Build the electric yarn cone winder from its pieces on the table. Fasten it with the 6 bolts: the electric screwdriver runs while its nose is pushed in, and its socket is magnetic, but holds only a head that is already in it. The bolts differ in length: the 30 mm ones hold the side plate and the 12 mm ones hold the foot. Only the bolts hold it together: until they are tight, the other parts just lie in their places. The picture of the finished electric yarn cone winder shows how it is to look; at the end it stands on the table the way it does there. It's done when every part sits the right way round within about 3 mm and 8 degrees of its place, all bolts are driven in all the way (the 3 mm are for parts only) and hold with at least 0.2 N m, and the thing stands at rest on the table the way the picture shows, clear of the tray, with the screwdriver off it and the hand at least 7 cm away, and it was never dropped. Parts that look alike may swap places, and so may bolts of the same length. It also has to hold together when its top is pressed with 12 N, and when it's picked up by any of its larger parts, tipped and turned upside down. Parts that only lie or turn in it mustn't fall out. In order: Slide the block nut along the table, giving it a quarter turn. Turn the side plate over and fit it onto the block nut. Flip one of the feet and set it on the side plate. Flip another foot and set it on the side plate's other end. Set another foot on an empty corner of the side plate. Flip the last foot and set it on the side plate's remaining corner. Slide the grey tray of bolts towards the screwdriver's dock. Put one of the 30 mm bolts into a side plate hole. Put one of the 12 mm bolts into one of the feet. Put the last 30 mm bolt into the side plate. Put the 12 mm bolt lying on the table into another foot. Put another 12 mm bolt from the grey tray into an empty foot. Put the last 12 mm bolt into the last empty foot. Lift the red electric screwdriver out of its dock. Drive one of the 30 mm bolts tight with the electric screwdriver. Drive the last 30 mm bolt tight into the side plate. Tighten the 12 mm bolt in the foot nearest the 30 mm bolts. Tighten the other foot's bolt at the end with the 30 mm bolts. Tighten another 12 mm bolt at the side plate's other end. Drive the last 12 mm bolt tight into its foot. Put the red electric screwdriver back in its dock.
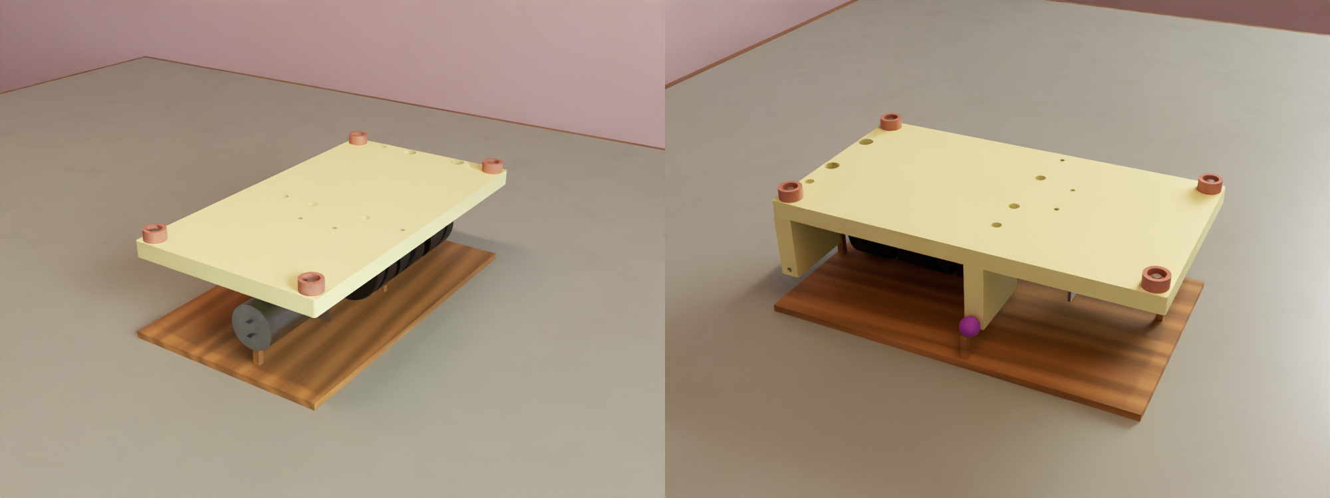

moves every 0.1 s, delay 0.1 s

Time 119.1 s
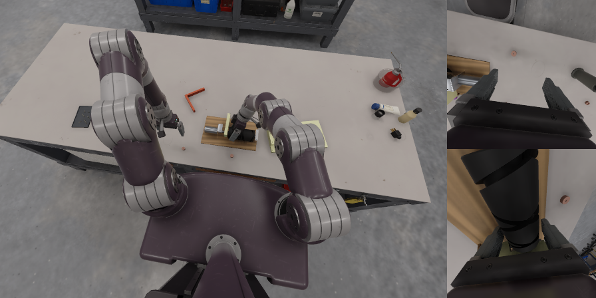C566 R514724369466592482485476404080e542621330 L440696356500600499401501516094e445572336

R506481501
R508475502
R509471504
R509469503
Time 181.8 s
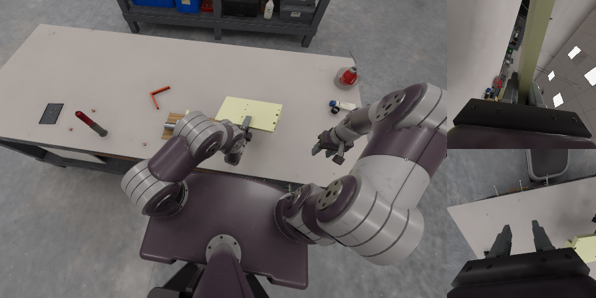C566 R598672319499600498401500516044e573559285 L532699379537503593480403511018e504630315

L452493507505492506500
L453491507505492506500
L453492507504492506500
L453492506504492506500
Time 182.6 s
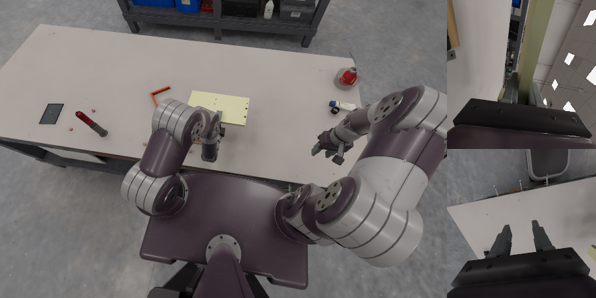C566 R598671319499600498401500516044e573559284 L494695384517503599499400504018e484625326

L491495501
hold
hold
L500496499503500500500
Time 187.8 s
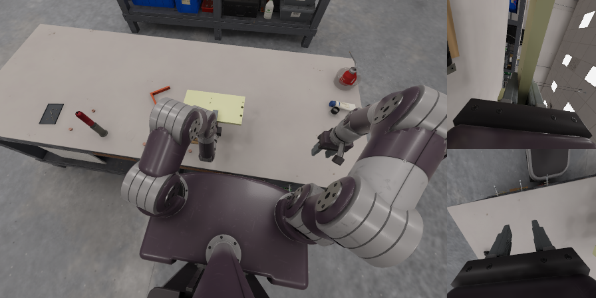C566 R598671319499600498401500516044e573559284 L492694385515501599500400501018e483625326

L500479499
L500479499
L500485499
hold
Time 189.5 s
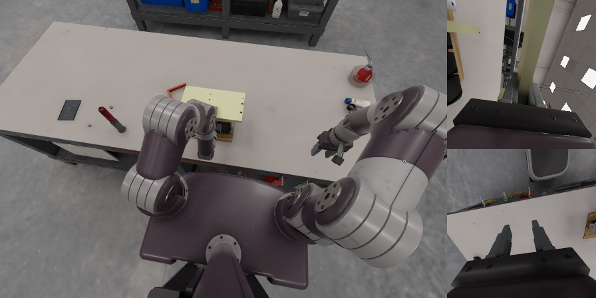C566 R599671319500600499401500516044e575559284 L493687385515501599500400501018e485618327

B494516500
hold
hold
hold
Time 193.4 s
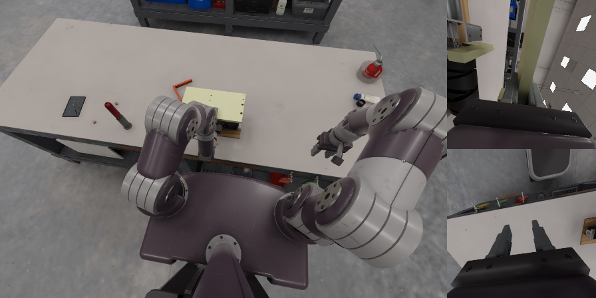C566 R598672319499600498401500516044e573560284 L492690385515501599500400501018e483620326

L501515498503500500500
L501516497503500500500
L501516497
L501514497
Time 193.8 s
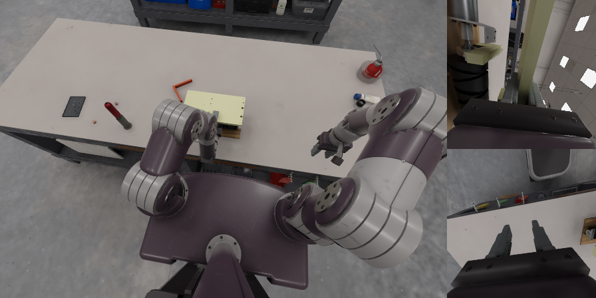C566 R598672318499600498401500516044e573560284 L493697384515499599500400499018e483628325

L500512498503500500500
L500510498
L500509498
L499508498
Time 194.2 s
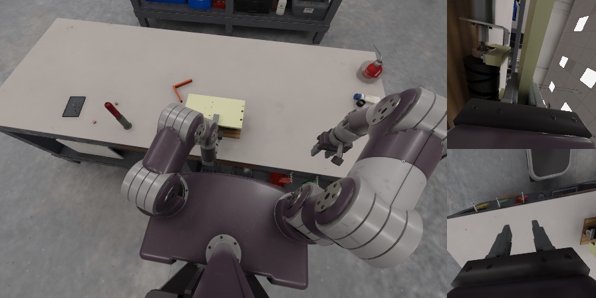C566 R598672318499600498401500516044e573560284 L493703384515498599500400498018e483636324

L499507499
L499506498
L499505497
L499503497
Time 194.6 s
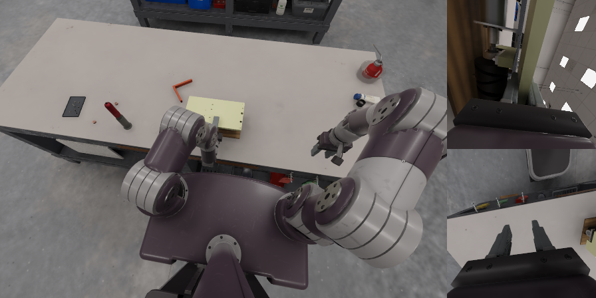C566 R598672318499600498401500516044e573560284 L493708384515498599500400498018e483641323

L500501498
L500499498
hold
hold
hold
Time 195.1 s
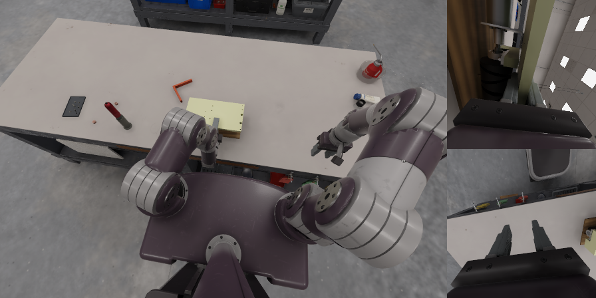C566 R598672318499600498401500516044e573560284 L493709383515499599500400499018e483642322

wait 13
L499497499
L499498499
L499499499
L499499499
L499499499
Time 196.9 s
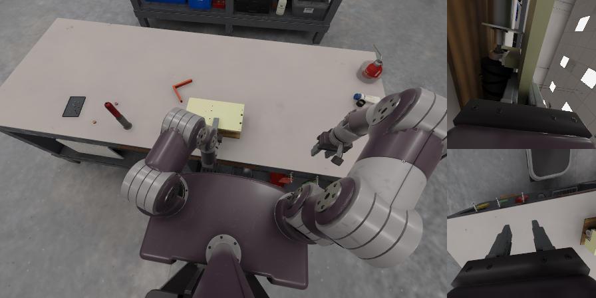C566 R598672318499600498401500516044e573560284 L493710383515498599500400498018e483642322

L499499499
L500499499
L500499499
L500500499
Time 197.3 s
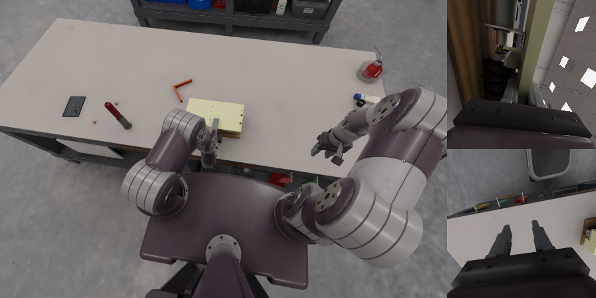C566 R598672319499600498401500516044e573560284 L493710383515498599500400498018e483643322

hold
L500498499502500500500
hold
hold
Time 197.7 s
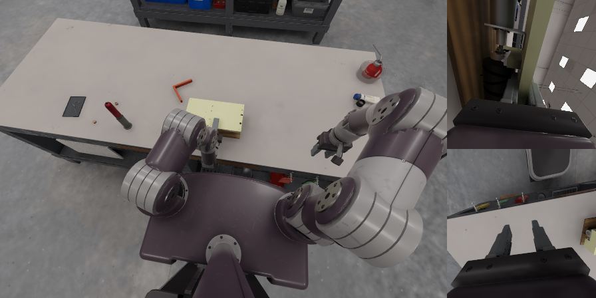C566 R598673319499600498401500516044e573560285 L493710384515498599500400498018e483644322

hold
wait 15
L499500499499500500515
L499500499499500501508
hold
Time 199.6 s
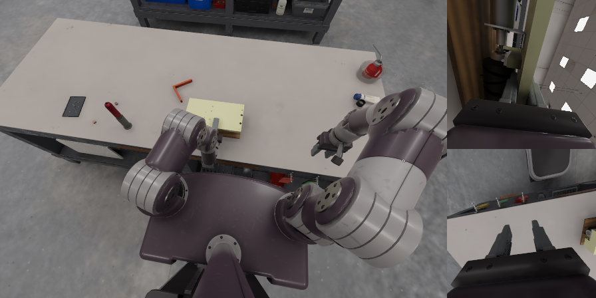C566 R598672319499600499401500516044e573560285 L493710384515499599500400499031e483643323

hold
L499500499
L498500494
L497500487
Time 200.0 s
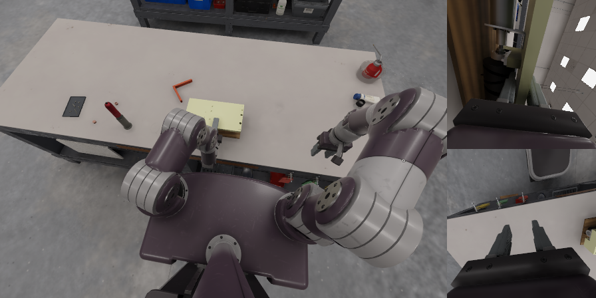C566 R598672319499600498401500516044e573560285 L493710383515499599501400499026e483643323

L497500478
L496501471
L495500469
L495497471
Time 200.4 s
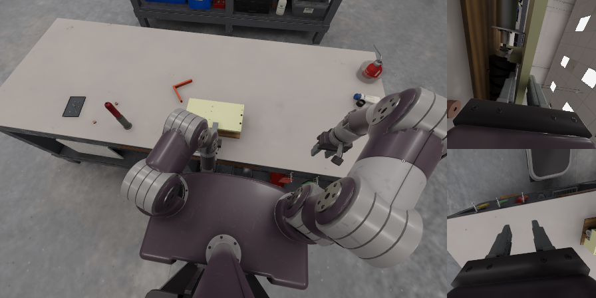C566 R598672319499600498401500516044e573560284 L491711375515499599501400499026e484643319

L496487477
L497476485
L498466492
L498462497
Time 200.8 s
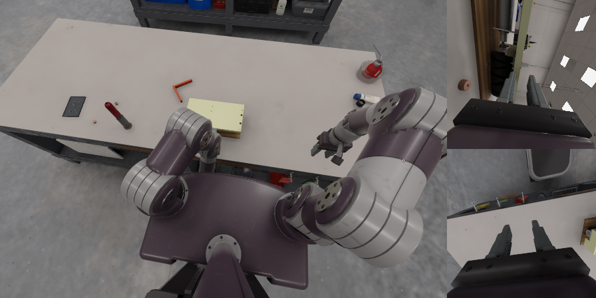C566 R598672319499600498401500516044e573560285 L490706365515499599501400499026e487639316

L499469500501500499500e498472500
Re500500500 L499481501
L499491500
L499497499
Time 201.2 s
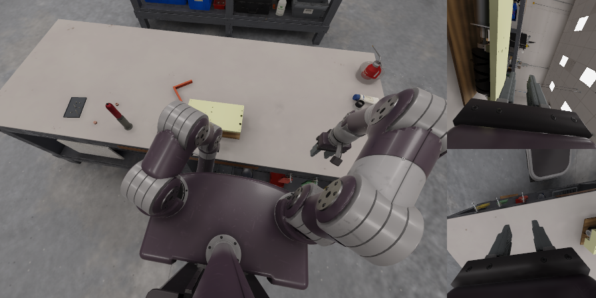C566 R598674319499600498401500516044e574562285 L490696365515499599501400499026e487629317

hold
hold
hold
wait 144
B501504500
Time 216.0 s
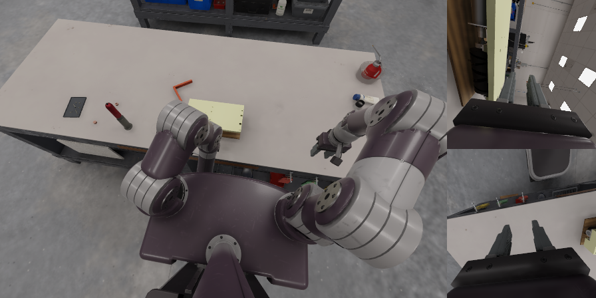C566 R598674319499600498401500516044e573561285 L490695365515499599500400499026e487629317

B502512500
L498499500 B503521500
B504530500
B505539500
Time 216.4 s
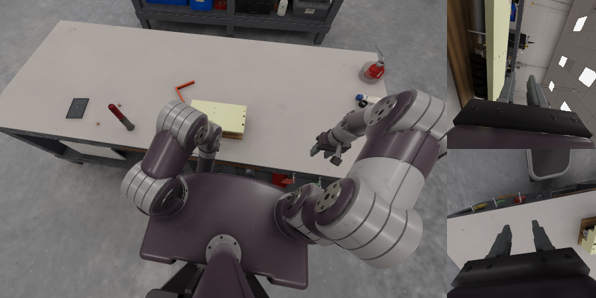C566 R597674319499600498401499516044e572561285 L489695365515499599501400499026e486628318

B506547500
B507554500
B508559500
B509564500
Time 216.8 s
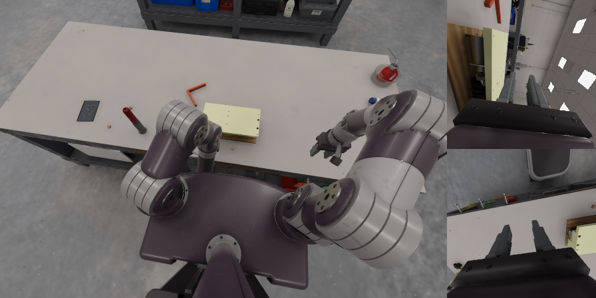C566 R598674319499600498401500516044e575561284 L489695365515499599501400499026e489628317

B510568500
B510570500
B510571500
B510571500
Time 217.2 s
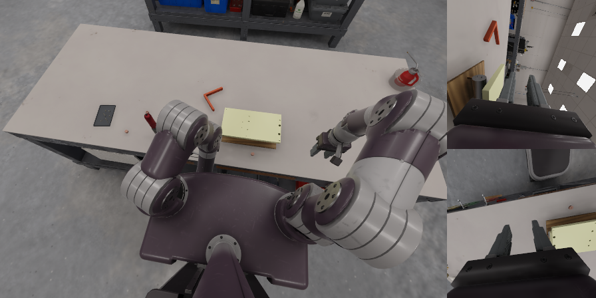C566 R598674319499600498401500516044e577561283 L490695365515499599500400499026e491628316

B509569500
B509566500
B508562500
B508557500
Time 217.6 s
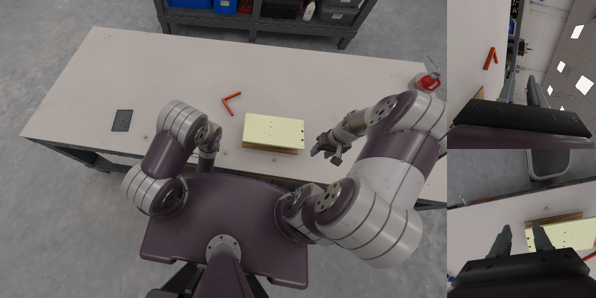C566 R598674319500600498401500516044e577561284 L490695365515499599500400499026e491628316

B507551500
B506544500
B505536500
B504527500
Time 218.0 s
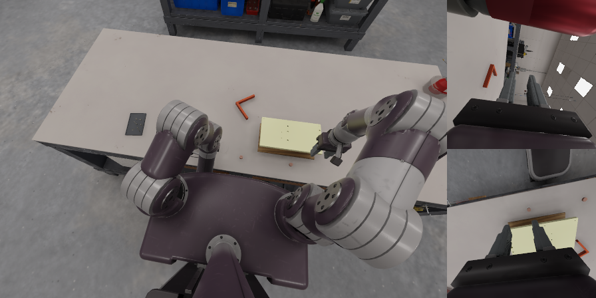C566 R599673319500600498401500516044e574561284 L490695365515499599500400499026e489628317

B502517500
B501508500
hold
hold
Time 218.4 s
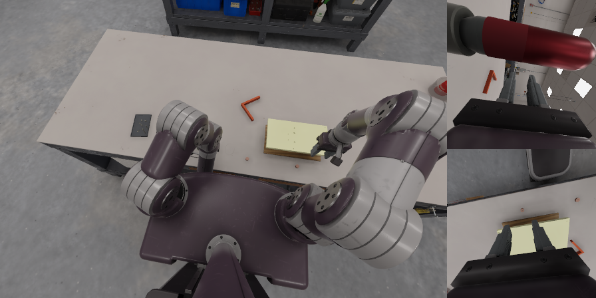C566 R599674319500600498401500516044e574561284 L490695365515499599500400499026e488628317

hold
hold
hold
hold
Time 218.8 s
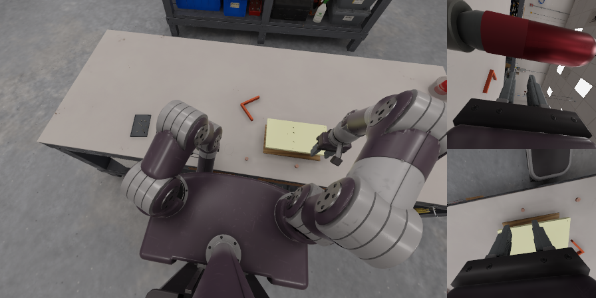C566 R598674319499600498401500516044e573561285 L490695365515499599500400499026e487628317

hold
hold
hold
hold
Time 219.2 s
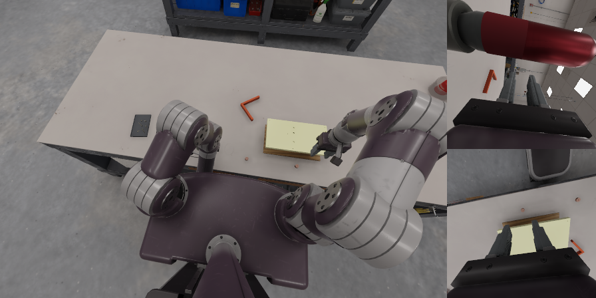C566 R598674319499600498401500516044e573561285 L490695365515499599500400499026e487628317

hold
L499500499
R499504499 L499504499
R499512499e500513500 L499512499
R499520499e499522499 L499520499
R499525499e499527498 L500525499
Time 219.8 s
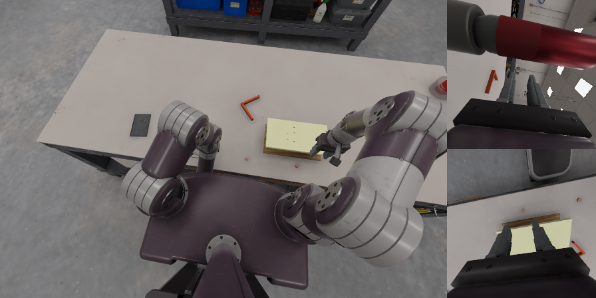C566 R598675319499600498401500516044e573563285 L490696365515499599500400499026e487630317

R500526499e499528499 L500526499
R500526499e500528499 L499526499
R499522499e500523500 L499522499
R499514499 L499515499
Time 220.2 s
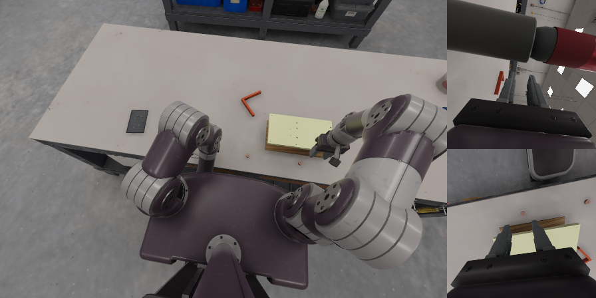C566 R598676319499600498401500516044e573563285 L490697365515499599500400499026e487629317

R499506499
L500501499
hold
hold
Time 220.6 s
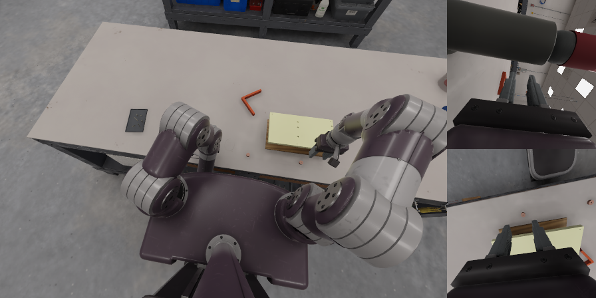C566 R598677319499600498401500516044e574565285 L490698365515499599500400499026e487632317

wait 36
R499500499500501500500
R498501498500504501500
R497503497499509504503
R496507496498516507500
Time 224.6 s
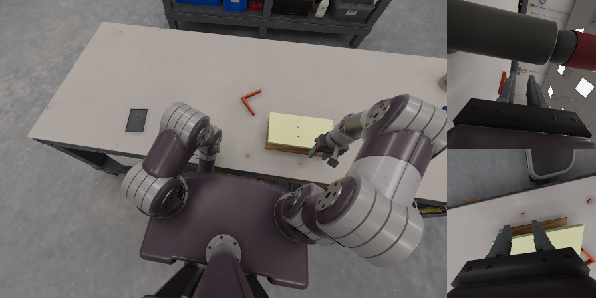C566 R598678318497600498403497522045e575565286 L490698365515499599500400499026e487632317

R495511496498522508497
R493513495498527510500
R492513496497530512500 L499499500
R492513498497531513500
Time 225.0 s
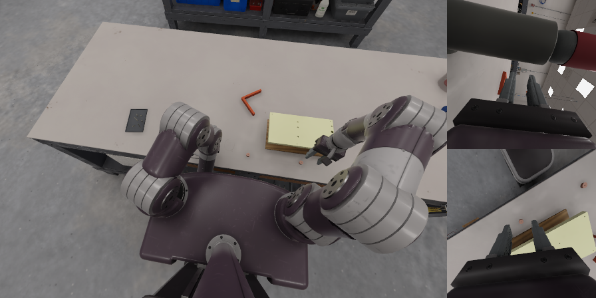C566 R595683317484599498416487552042e579568288 L490698365515499599500400499026e487632316

R493513500497531513500
R493513501496531513500
R494512503496531513497
R495511504496531513507
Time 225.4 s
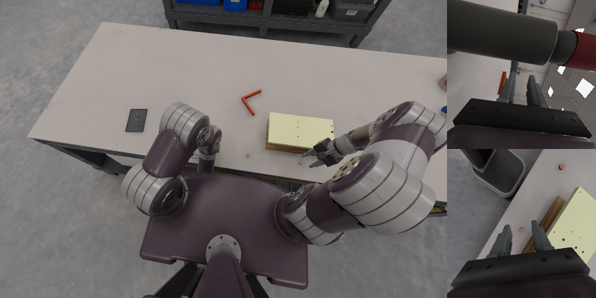C566 R592689318465594503451479585042e586575290 L490698365515499599500400499026e487632317

R495511505496532513500
R497511507497531513500
R499511508497531513500
R501511509496531513500
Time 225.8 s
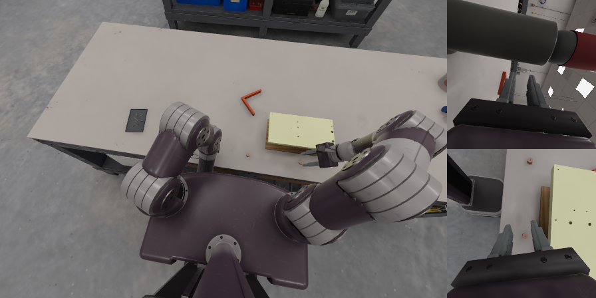C566 R591695321451585519504481598039e595584290 L490698365515499599500400499026e487632317

R502511509496530514503
R504511510497530514500
R505512510498529514494
R507514509498526512500
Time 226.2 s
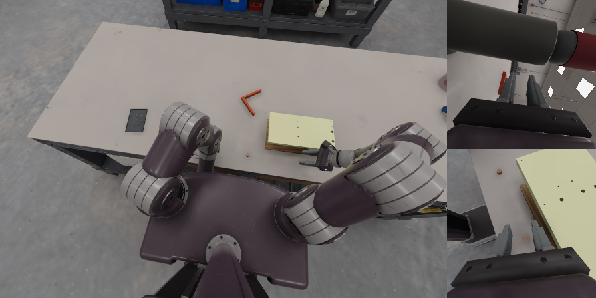C566 R593699326446577535544490589040e600591289 L490698365515499599500400499026e487632317

R507516507499521510500
R505518504499515506500
R503518501500509503500
R501514500500504501500
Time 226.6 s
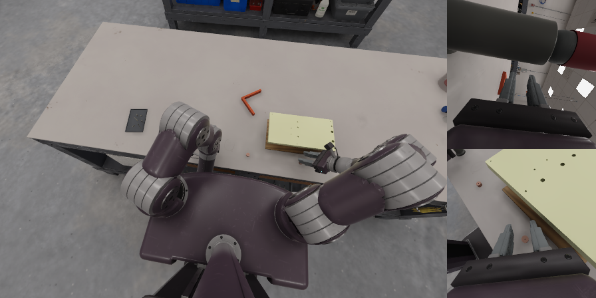C566 R595707329447570548567500574036e604600287 L489698365515499599501400499026e487632317

R500508499
hold
hold
R499499500
hold
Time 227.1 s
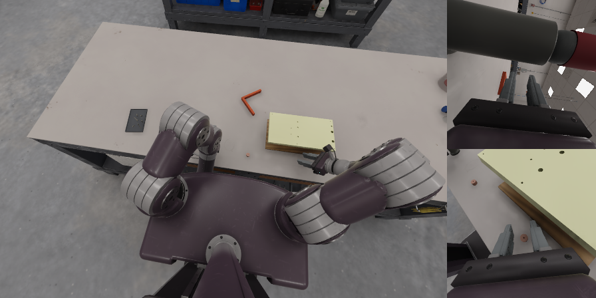C566 R596710329448570549568500573036e605605287 L490698365515499599500400499026e487632317

hold
hold
hold
hold
hold
R499499499
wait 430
R500504498
R501509497
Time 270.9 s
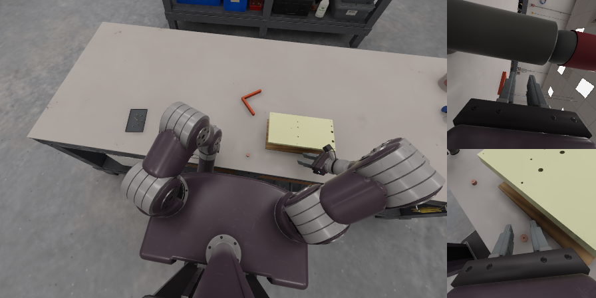C566 R596710329448570549568500573036e605605287 L490698365515499599500400499026e487632317

R501512496
R502512496
R501508497
R500503499500500500464
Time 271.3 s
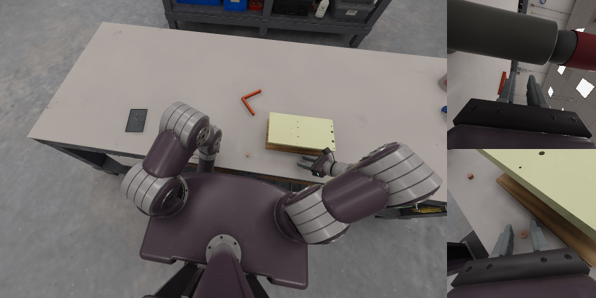C566 R597715327447570549568501573036e607610287 L490698365515499599500400499026e487632317

hold
hold
hold
R499498499
R499495499 L502497498
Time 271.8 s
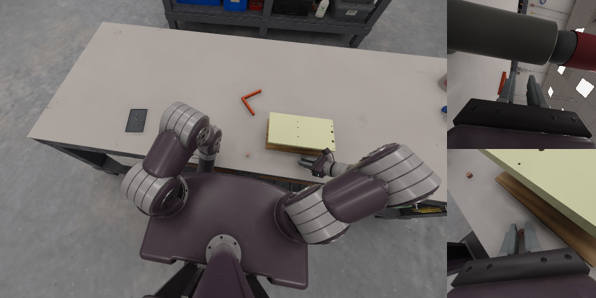C566 R597716327447570549568501573017e607611287 L490698365515499599500400499026e487632317

R499489500 L506495497
R498479501502497498500 L515489497
R496468503504494497500 L522484496
R493462505507488494500 L528480495
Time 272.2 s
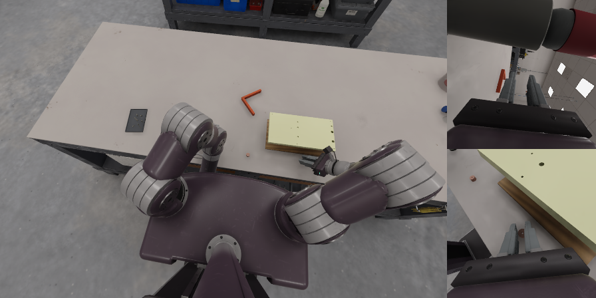C566 R597710328448570549567498575017e606606286 L494695364515499599500400499026e490630315

R490460508510482491500 L531478495
R487459511513477489500 L529480499498499501500
R486459513515474488500 L525485504494498503500
R484459514517472488500 L520495511487499505500
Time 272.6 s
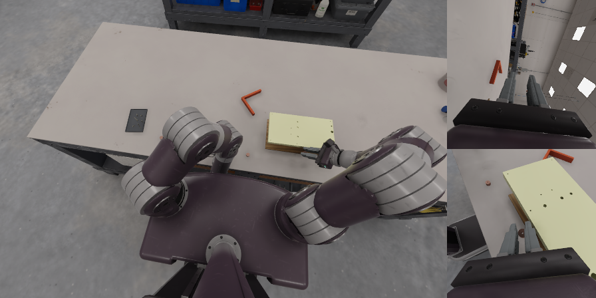C566 R593693332445571545543477587017e600592288 L506687363514501599502400501026e501620309

R482460513517472488500e487469508 L517504516480501508500
R481464512518472488500 L518510515475507511500
R481467512518472488500e489473508 L523511511473514513500
R480472511518472488500e490476509 L522510503474519515500e485458515
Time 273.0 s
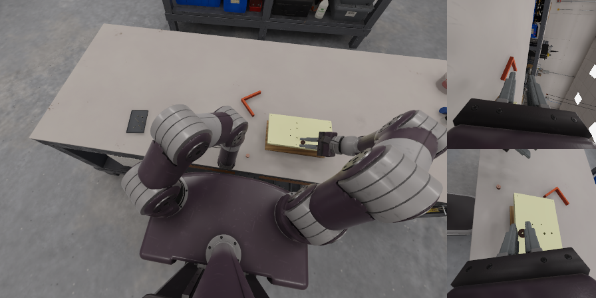C566 R586681337441570540500450587017e594582290 L515693369517532593516406530026e504608312

R481474510519472488500e491477510 L520504497477523516504
R480478508519473489500e491481509 L512503491479524517500e481462512
R479479508519473490500e490482508 L503501488480524519500
R478481507519473490500e490484508 L490499487481523520500e479465509
